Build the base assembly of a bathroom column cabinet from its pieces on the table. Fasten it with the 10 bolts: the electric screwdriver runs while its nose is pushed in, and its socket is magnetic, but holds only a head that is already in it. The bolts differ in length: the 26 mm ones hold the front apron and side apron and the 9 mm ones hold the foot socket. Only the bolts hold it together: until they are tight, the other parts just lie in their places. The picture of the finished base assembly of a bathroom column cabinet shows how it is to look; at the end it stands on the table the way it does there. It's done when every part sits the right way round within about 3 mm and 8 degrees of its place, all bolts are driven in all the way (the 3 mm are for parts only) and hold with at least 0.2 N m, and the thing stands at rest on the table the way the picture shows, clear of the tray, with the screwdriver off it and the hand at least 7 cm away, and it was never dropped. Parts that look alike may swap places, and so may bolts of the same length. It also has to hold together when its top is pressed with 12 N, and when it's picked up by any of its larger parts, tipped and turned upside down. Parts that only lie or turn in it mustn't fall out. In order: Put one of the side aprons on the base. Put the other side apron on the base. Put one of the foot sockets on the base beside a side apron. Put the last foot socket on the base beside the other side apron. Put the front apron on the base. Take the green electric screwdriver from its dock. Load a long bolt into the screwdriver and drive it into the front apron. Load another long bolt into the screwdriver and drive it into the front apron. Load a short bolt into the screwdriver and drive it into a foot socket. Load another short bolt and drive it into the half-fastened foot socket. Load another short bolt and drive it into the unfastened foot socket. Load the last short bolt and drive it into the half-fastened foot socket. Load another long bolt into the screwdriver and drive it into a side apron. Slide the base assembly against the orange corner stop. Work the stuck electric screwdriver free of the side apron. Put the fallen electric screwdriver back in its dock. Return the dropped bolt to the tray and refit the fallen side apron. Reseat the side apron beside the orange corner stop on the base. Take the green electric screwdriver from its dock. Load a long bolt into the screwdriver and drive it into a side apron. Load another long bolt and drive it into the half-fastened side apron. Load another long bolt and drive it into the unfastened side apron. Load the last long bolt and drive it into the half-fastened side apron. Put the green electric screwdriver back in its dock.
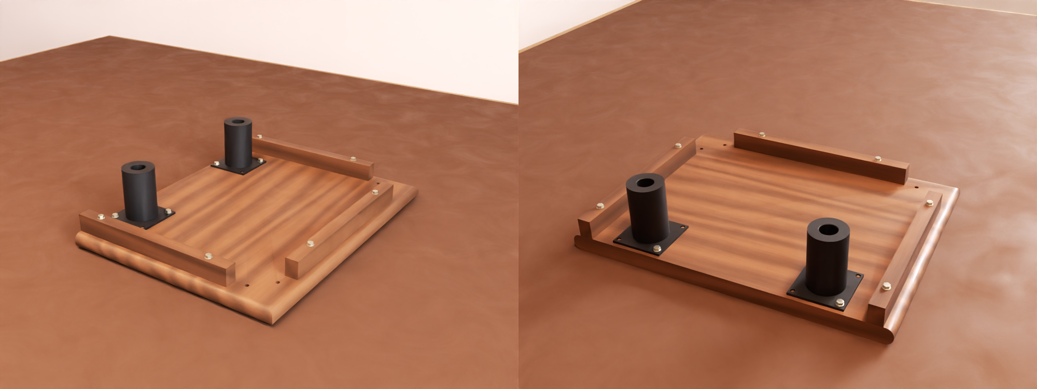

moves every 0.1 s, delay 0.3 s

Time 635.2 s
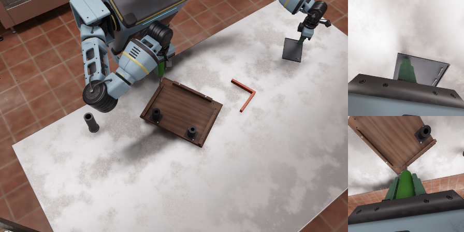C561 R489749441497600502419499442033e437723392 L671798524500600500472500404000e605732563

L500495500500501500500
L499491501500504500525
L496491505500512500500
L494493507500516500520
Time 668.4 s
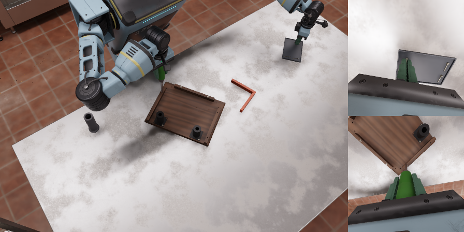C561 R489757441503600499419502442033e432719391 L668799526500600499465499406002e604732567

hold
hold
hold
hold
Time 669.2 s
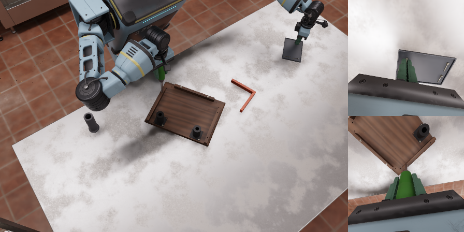C561 R489757441503600499419502442033e432719391 L668799526500600499465499406002e604732567

hold
hold
hold
hold
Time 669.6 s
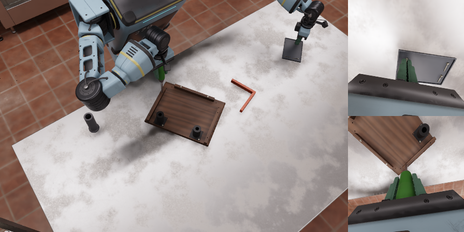C561 R489757441503600499419502442033e432719391 L668799526500600499465499406002e604732567

hold
hold
hold
hold
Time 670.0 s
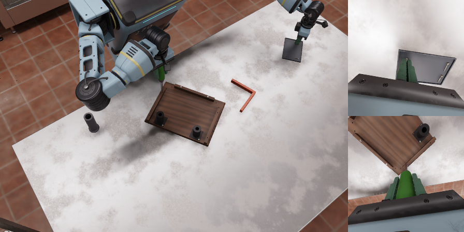C561 R489757441503600499419502442033e432719391 L668799526500600499465499406002e604732567

hold
hold
hold
hold
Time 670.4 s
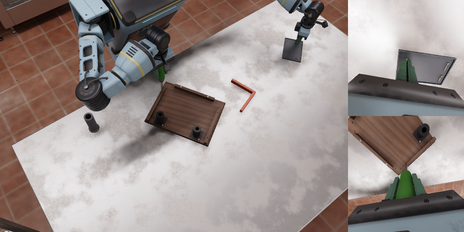C561 R489757441503600499419502442033e432719391 L668799526500600499465499406002e604732567

hold
hold
hold
hold
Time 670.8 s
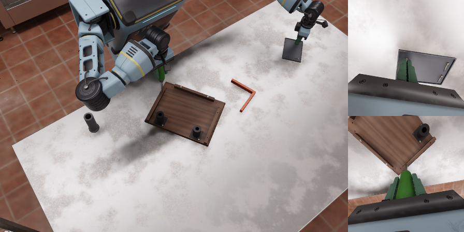C561 R489757441503600499419502442033e432719391 L668799526500600499465499406002e604732567

hold
hold
hold
hold
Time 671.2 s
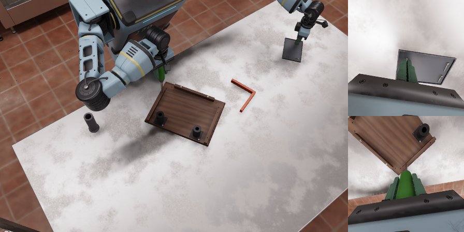C561 R489757441503600499419502442033e432719391 L668799526500600499465499406002e604732567

hold
hold
hold
hold
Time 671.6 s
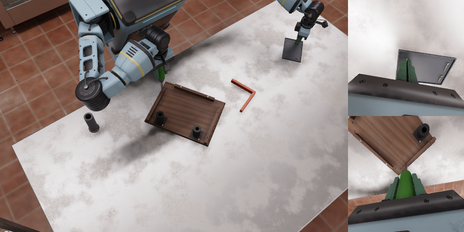C561 R489757441503600499419502442033e432719391 L668799526500600499465499406002e604732567

hold
hold
hold
hold
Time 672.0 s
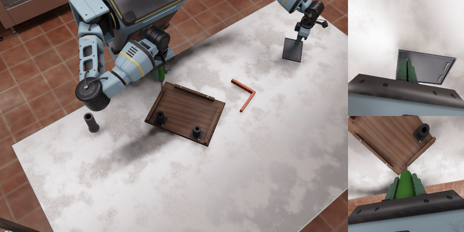C561 R489757441503600499419502442033e432719391 L668799526500600499465499406002e604732567

hold
hold
hold
hold
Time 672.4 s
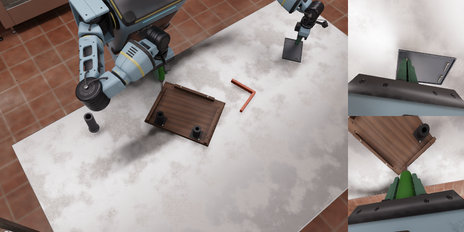C561 R489757441503600499419502442033e432719391 L668799526500600499465499406002e604732567

hold
hold
hold
hold
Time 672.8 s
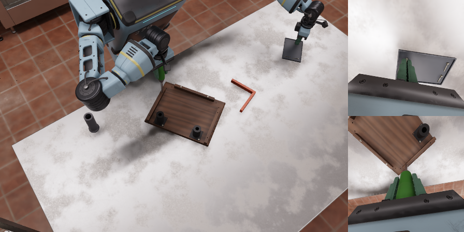C561 R489757441503600499419502442033e432719391 L668799526500600499465499406002e604732567

hold
hold
hold
hold
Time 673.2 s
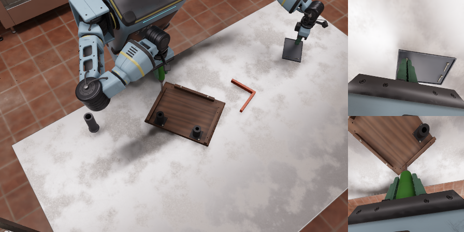C561 R489757441503600499419502442033e432719391 L668799526500600499465499406002e604732567

hold
hold
hold
hold
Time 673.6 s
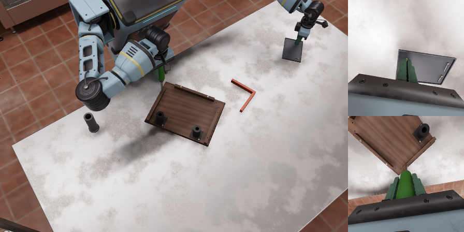C561 R489757441503600499419502442033e432719391 L668799526500600499465499406002e604732567

hold
hold
hold
hold
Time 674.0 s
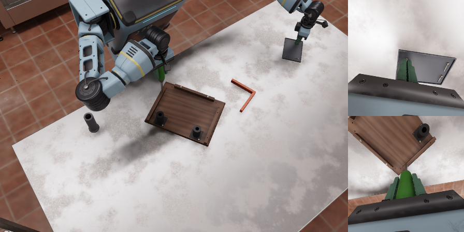C561 R489757441503600499419502442033e432719391 L668799526500600499465499406002e604732567

hold
hold
hold
hold
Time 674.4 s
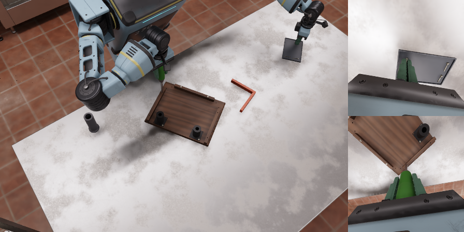C561 R489757441503600499419502442033e432719391 L668799526500600499465499406002e604732567

hold
hold
hold
hold
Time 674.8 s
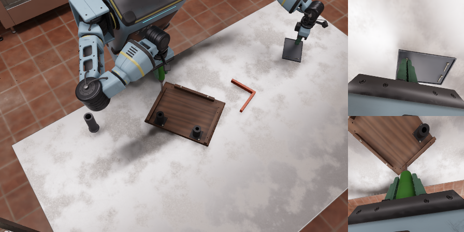C561 R489757441503600499419502442033e432719391 L668799526500600499465499406002e604732567

hold
hold
hold
hold
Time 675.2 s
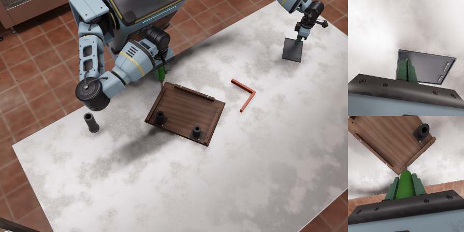C561 R489757441503600499419502442033e432719391 L668799526500600499465499406002e604732567

R499503499
R499501500e502493500
hold
hold
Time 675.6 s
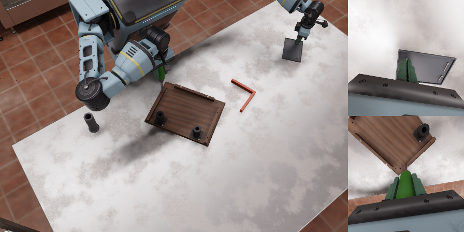C561 R489757441503600499419502442033e432719391 L668799526500600499465499406002e604732567

hold
hold
hold
hold
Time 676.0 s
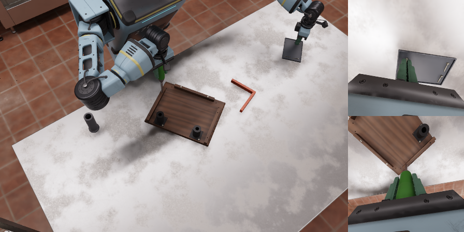C561 R489757441503600499419502442033e432717391 L668799526499600499465499406002e604732567

hold
hold
hold
hold
